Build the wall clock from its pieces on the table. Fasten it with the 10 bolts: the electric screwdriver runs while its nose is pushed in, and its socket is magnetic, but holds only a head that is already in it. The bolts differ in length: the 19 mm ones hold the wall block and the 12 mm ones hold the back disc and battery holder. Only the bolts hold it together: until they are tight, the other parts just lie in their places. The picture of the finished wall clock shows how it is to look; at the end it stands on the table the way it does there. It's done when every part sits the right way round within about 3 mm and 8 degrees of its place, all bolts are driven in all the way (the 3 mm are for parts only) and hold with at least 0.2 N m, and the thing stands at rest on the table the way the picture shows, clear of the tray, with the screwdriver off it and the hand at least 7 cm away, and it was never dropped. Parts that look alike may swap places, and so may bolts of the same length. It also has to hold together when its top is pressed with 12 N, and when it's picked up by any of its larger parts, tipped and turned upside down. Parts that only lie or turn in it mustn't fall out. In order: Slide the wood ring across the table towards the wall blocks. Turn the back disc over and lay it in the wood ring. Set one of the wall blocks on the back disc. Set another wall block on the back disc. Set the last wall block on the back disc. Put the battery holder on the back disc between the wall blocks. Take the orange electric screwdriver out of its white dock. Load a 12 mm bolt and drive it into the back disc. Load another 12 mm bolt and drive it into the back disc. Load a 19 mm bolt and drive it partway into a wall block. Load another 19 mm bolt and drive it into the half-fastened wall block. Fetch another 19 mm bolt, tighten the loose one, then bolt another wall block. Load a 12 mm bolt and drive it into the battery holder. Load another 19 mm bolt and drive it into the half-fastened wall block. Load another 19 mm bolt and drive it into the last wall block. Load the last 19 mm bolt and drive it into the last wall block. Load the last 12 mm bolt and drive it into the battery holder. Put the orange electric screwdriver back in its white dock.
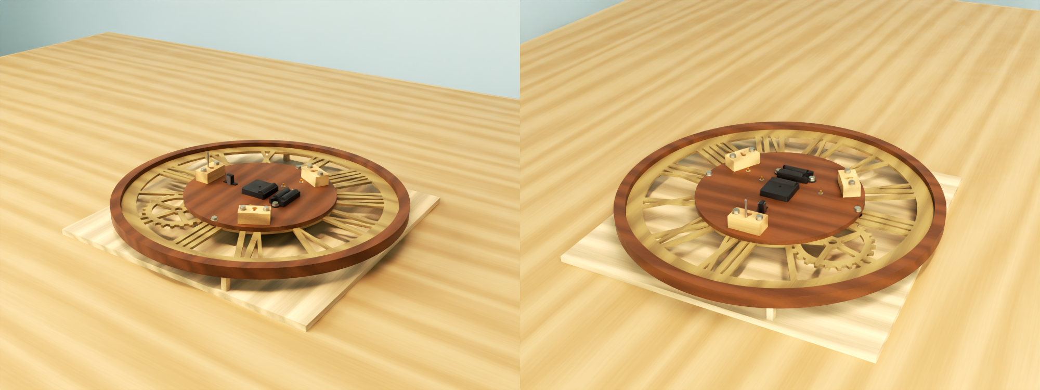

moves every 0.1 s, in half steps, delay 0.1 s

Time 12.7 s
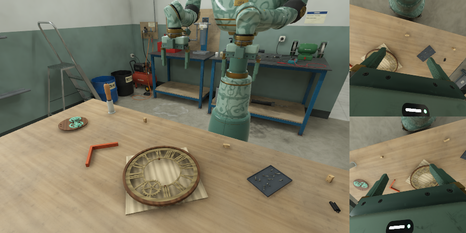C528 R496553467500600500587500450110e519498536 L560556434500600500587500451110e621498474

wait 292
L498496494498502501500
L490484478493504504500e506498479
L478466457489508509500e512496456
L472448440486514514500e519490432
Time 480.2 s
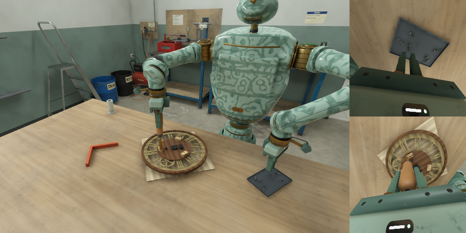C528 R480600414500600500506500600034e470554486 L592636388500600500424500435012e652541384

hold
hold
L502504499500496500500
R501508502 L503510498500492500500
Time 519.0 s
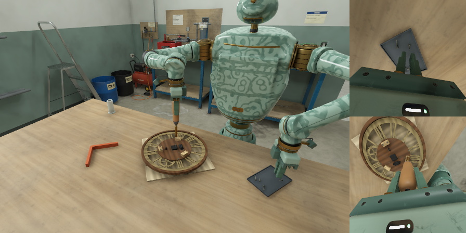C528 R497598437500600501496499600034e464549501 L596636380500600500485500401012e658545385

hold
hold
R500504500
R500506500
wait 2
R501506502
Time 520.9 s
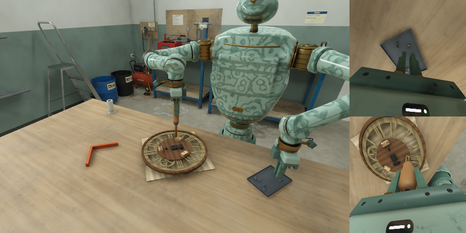C528 R497599437500600500496500600034e464550502 L596636380500600500485500401012e658545385

hold
hold
R501508502
hold
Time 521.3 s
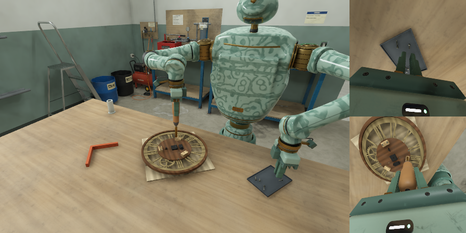C528 R497600437500600500496500600034e464550502 L596636380500600500485500401012e658545385

hold
hold
hold
R498508501
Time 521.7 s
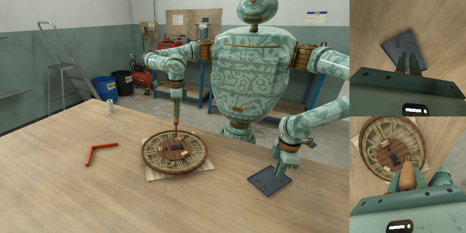C528 R497600437500600500496500600034e464550502 L596636380500600500485500401012e658545385

hold
hold
R501506502
hold
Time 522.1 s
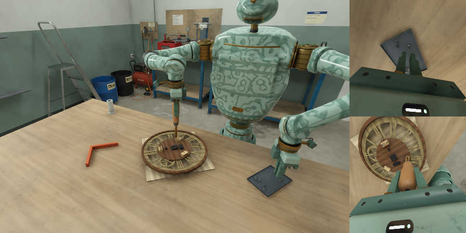C528 R497600437500600500496500600034e464551502 L596636380500600500485500401012e658545385

hold
R500508500
hold
hold
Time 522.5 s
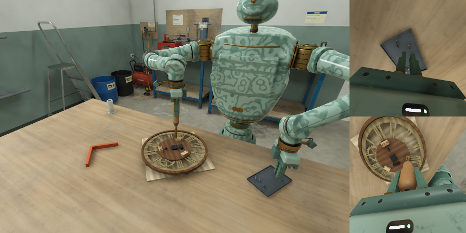C528 R497600437500600500496500600034e464551501 L596636380500600500485500401012e658545385

hold
hold
hold
R499508503
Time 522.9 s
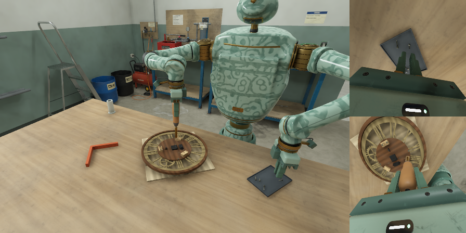C528 R497600437500600501496499600034e464551501 L596636380500600500485500401012e658545385

L500502500
L503508501
L504514499500502500500
L508520497
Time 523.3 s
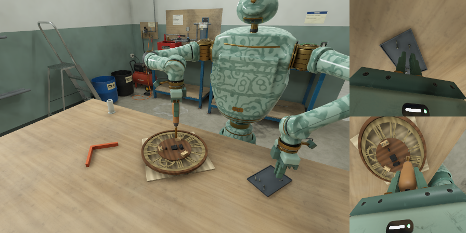C528 R497601437500600500496500600034e464551502 L596637380500600500485500401012e658546385

L508522497
L506520498
R500508500 L502514499
L500510500
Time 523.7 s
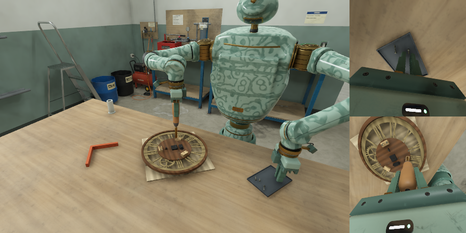C528 R497601437500600500496500600034e464551502 L597641379500600500484500401012e658548385

L500508500
hold
hold
L500502500500500500488
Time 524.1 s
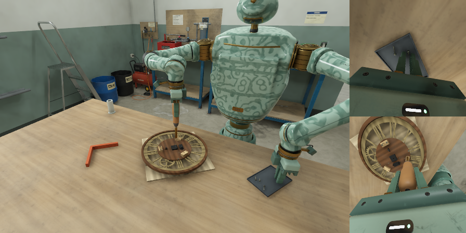C528 R497601437500600500496500600034e464551502 L597642379500600500484500401012e658549385

R501508502
hold
hold
hold
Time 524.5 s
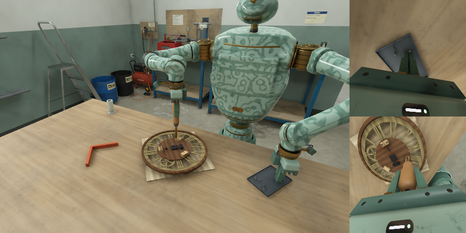C528 R497601437500600500496500600034e464551502 L597642379500600500484500401002e658549385

hold
hold
hold
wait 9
R499504503500496500500 L502498499
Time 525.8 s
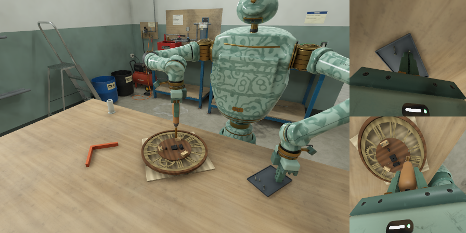C528 R497601437500600500496500600034e464551502 L597642379500600500484500401002e658549385

R499500503500490500500 L502492499
R501482502500490500500 L500484500
R500460500 L501478502
R502460499 L501482502
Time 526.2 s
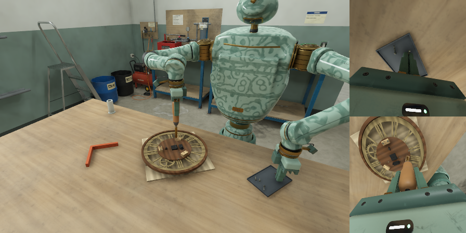C528 R497598438500600500491500600034e464550502 L597640379500600500484500401002e659548385

R503478501
hold
hold
hold
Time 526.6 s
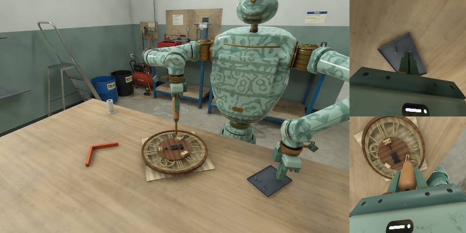C528 R497595437500600500491500600034e464547501 L597639379500600500484500401002e659547385

hold
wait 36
R500496500 L501498502500502500500
R501490502 L501492502501504502500
R503482501 L499486503501506504500
